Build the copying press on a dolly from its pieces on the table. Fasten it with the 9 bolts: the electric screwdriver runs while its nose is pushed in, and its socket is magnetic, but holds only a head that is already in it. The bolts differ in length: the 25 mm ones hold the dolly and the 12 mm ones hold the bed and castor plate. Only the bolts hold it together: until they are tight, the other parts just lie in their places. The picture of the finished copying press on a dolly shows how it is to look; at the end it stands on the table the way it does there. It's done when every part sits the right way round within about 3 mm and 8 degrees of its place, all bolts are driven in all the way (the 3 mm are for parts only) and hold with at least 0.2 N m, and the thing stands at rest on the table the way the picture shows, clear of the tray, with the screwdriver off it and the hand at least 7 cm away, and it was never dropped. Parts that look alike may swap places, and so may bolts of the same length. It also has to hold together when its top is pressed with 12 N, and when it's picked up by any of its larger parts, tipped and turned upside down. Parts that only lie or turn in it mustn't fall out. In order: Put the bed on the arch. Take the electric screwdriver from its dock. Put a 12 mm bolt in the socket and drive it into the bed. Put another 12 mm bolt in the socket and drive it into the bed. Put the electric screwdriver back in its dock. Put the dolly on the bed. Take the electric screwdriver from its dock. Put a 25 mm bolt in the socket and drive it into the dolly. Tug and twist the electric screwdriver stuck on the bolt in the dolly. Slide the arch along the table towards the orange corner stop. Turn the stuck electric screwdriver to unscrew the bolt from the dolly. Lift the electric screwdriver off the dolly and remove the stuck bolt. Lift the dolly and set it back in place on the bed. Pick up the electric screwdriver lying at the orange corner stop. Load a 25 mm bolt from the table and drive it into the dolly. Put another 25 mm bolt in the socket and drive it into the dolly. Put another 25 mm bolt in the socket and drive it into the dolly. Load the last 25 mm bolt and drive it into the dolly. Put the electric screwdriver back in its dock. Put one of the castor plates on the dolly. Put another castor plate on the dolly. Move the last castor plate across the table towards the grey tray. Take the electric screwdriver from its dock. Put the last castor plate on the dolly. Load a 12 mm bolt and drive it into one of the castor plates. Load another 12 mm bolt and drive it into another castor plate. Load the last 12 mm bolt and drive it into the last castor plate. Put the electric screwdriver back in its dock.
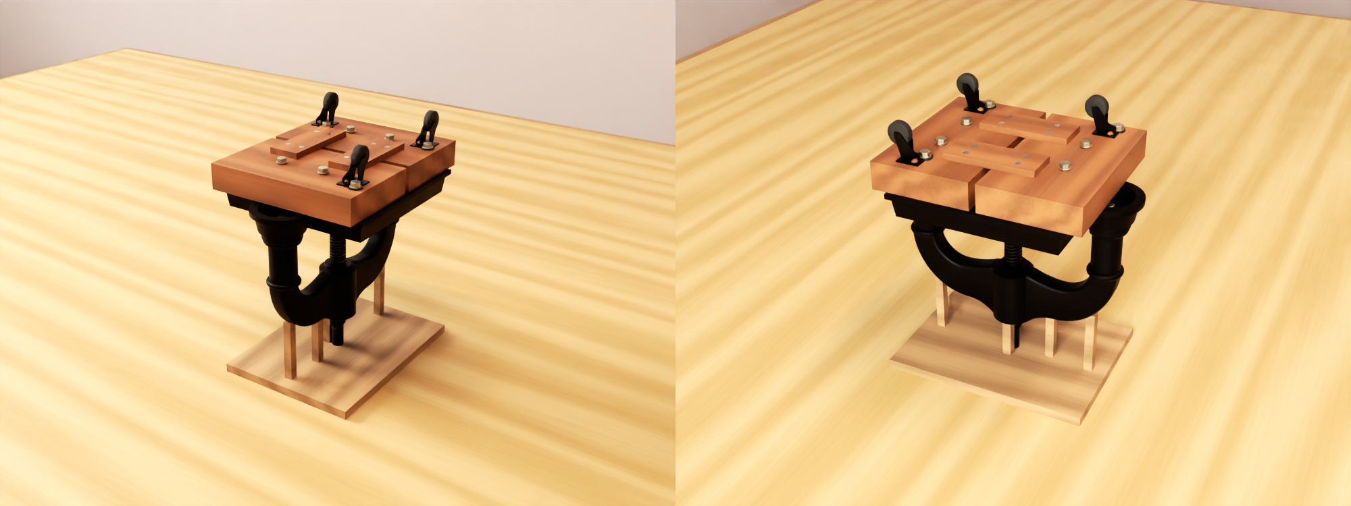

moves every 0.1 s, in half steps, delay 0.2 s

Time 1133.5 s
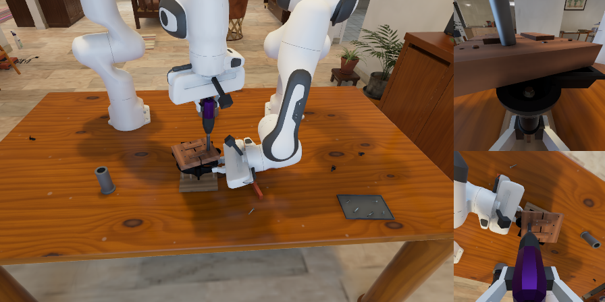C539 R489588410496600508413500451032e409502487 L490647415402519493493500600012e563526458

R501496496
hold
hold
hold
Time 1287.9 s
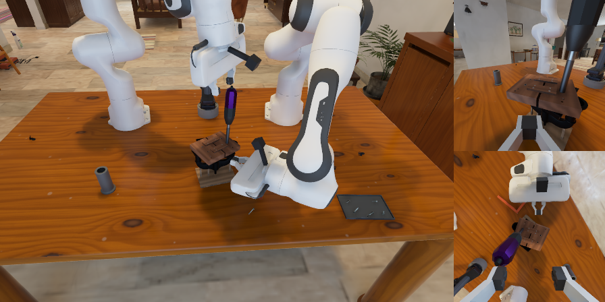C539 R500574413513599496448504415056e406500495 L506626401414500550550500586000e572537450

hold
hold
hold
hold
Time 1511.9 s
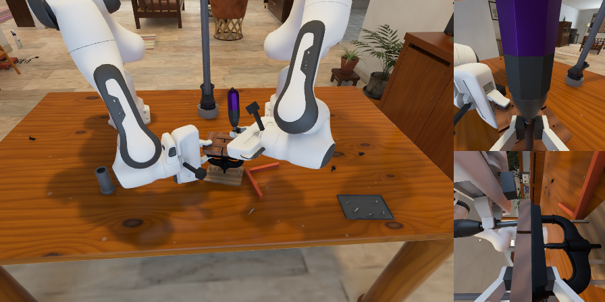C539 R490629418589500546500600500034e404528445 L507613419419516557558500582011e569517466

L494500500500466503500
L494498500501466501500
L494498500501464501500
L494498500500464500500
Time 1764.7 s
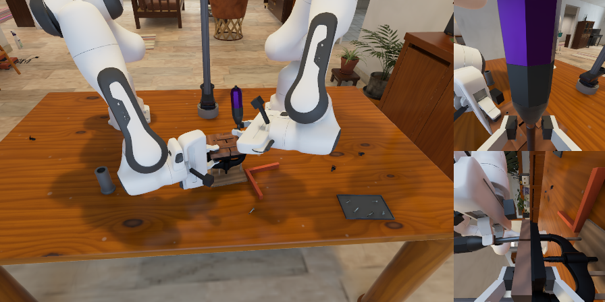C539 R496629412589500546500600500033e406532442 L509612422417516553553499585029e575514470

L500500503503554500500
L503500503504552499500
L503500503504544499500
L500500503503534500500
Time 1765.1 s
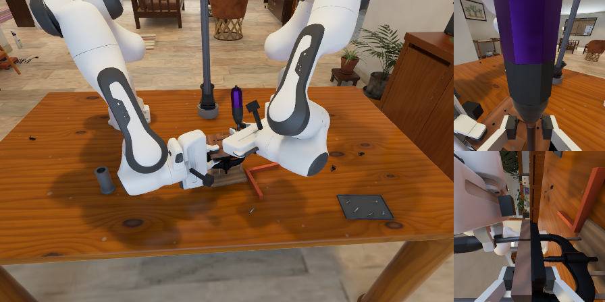C539 R496629412589500546500600500033e406532442 L510612423444514581582496557029e573524459

L497500503501518501500
L497500500501506501470
hold
L499498501500500500500
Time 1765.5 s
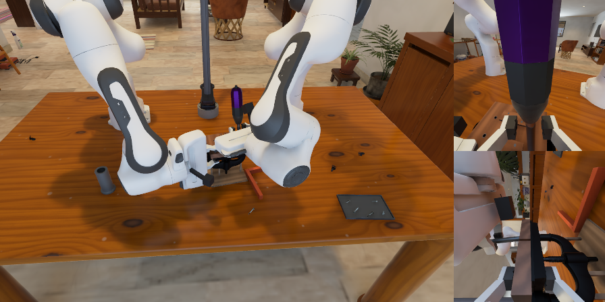C539 R496629412589500546500600500033e406532442 L510612423457513589590496544029e571528456

L499498501
hold
hold
hold
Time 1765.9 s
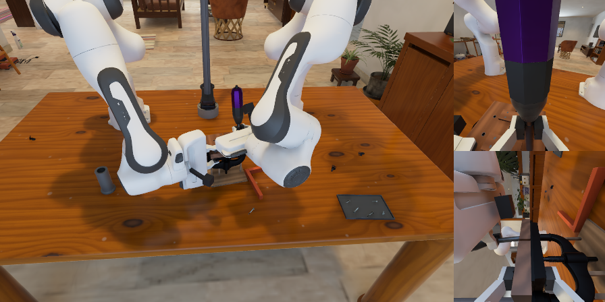C539 R495629412589500546500600500034e406532442 L511612423457514590590495543010e571528456

L494500500500492503500
L494500500499486504500
L494500500499476504500
L492500500500470503500
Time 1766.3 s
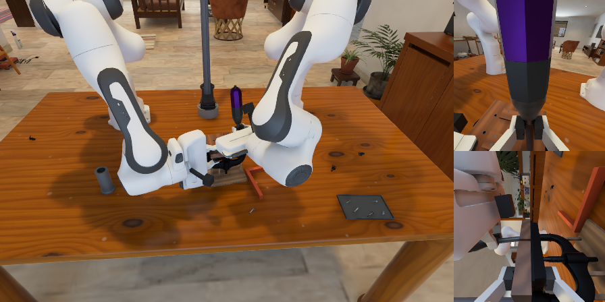C539 R496629412589500546500600500034e406532442 L510612423454514588588494547011e571527456

L492500500500464506500
L491498497499464504500
R501500501500500500500 L491498497499462504500
L491498497499464504500
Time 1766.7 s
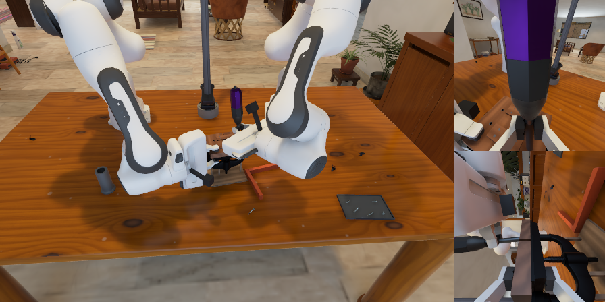C539 R495629412589500546500600500034e406532442 L510612422436514576576494565011e574522461

L493498499497462503500
L490498499497462503500
L491498497497464503500
L493498496497464503500
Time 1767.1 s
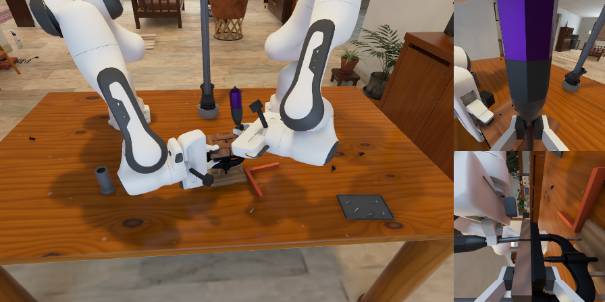C539 R495629412589500546500600500034e406532442 L509612422416514552552494585011e575514470

L493498496497462503500
L493498496497462503500
L493498496497464503500
L496498496497466500500
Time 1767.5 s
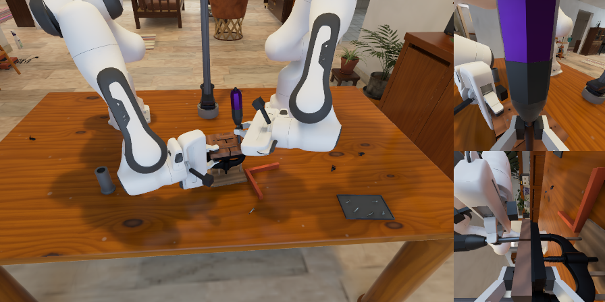C539 R495629412589500546500600500033e406532442 L509612421406513531530495595011e575510475

L494498494497464500500
L497498494499464501500
L497498494497464503500
L497500494496464501500
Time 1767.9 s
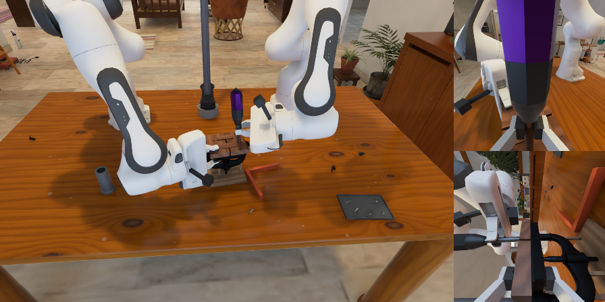C539 R495629412589500546500600501034e406532442 L509611420401514506505494600011e573506483

L499500496499466499500
L500498497499466499500
L500498497499466499500
L499498496499464501500
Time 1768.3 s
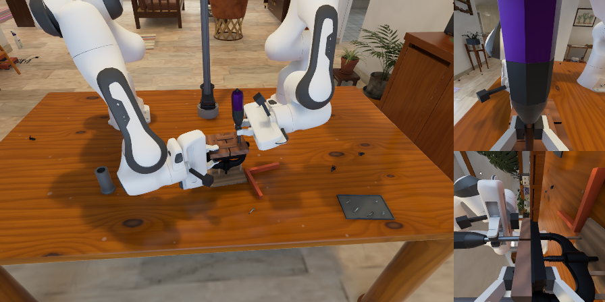C539 R495629412589500546500600500034e406532442 L509612419404514476475495597011e569502492

L497500497499470501500
L497500500500480500500
L497500500499488501500
hold
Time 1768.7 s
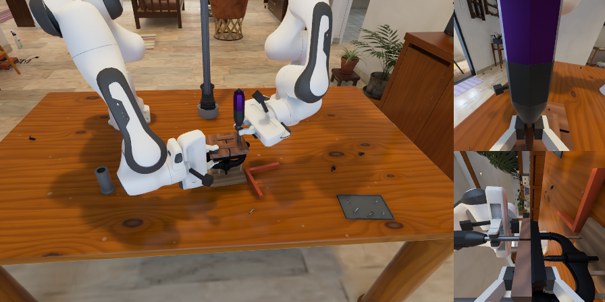C539 R495629412589500546500600500034e406532442 L510611419411514457456495590011e567501497

L496500501500500500500
hold
hold
hold
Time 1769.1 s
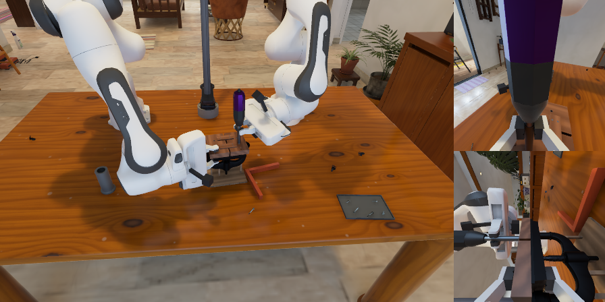C539 R495629412589500546500600500034e406532442 L510611418412513454453495588010e566500498

hold
hold
hold
hold
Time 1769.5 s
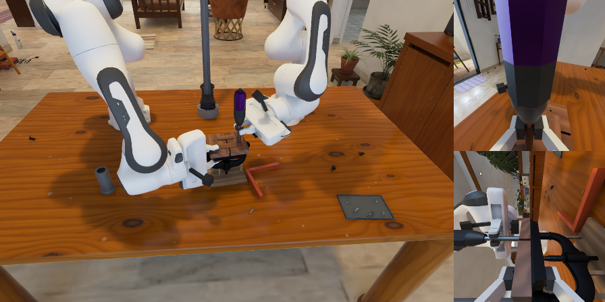C539 R495629412589500546500600500034e406532442 L510611419412514455454495588010e566500499

hold
hold
hold
hold
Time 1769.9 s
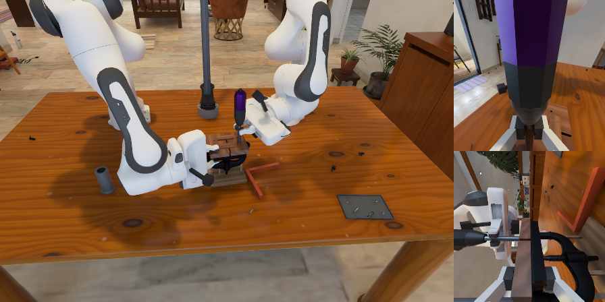C539 R495629412589500546500600500034e406532442 L510611418412513454453495588010e566500499

hold
hold
hold
hold
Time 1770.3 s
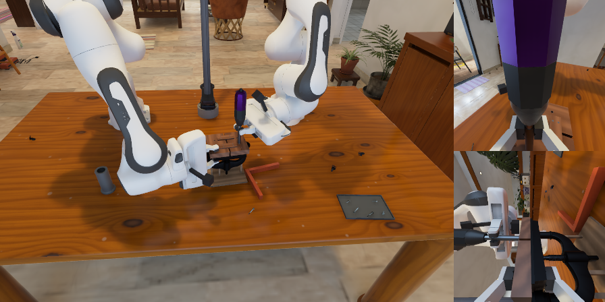C539 R495629412589500546500600500034e406532442 L510611418413513453452495588010e566500499

hold
hold
hold
hold
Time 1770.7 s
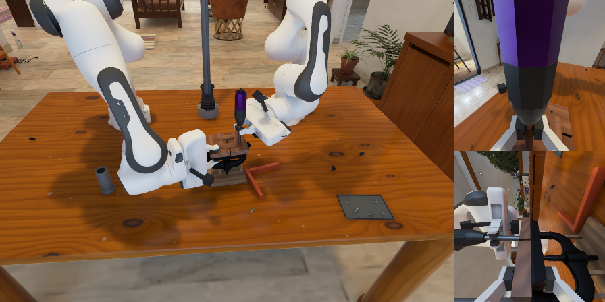C539 R496629412589500546500600500034e406532442 L510611418412513454453495588010e566500499

hold
hold
hold
hold
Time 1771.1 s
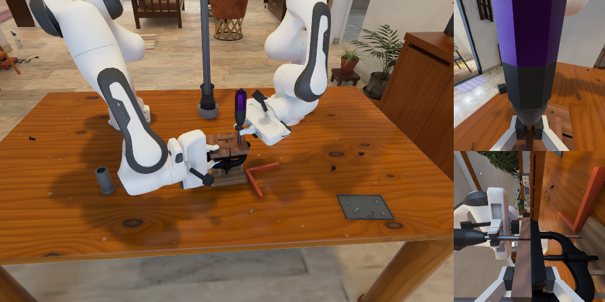C539 R496629412589500546500600500034e406532442 L510611419412514454453494588010e566500499

R501500499
hold
hold
hold
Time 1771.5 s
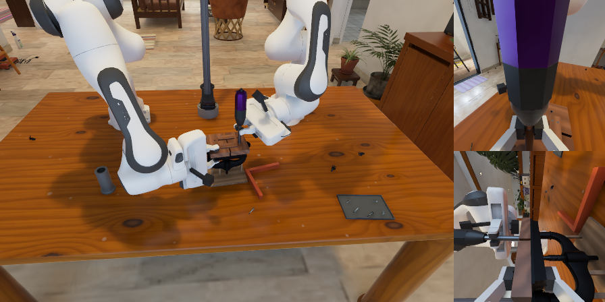C539 R496629412589500546500600500034e406532442 L510611419412514454453495588010e566500499

hold
hold
hold
hold
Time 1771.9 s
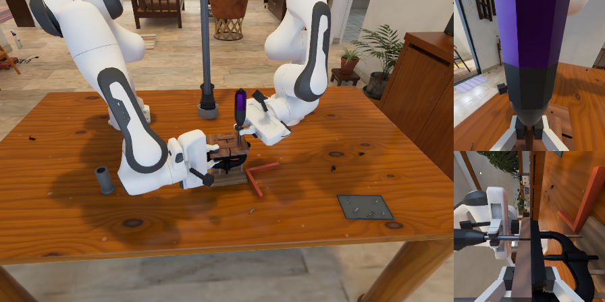C539 R495629412589500546500600500034e406532442 L510611418412513454453495588010e566500498

hold
hold
hold
hold
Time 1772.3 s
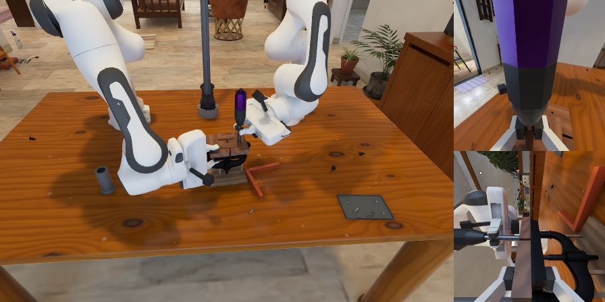C539 R495629412589500546500600500034e406532442 L510611418412513454453495588010e566500499

hold
hold
hold
hold
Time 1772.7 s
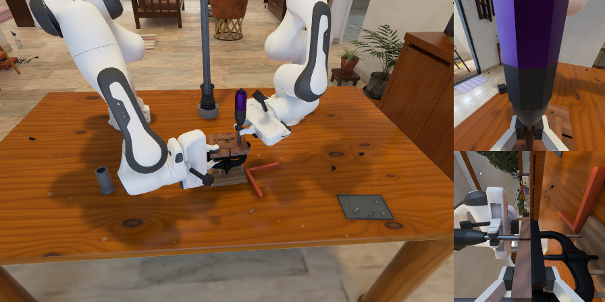C539 R495629412589500546500600500034e406532442 L510611418412513454453495588010e566500499

hold
hold
hold
hold
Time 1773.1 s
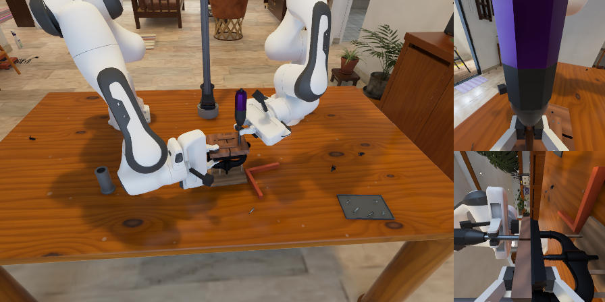C539 R495629412589500546500600500034e406532442 L510611418412513454453495588010e566500499

hold
L494502503499502499520
hold
hold
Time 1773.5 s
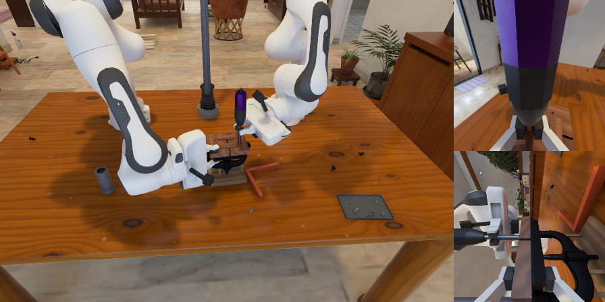C539 R495629412588500547500600500034e406532442 L510611418413513453452495588010e566500499

hold
L499500501500508500500
L500500503501518501500
L500500503501530501500
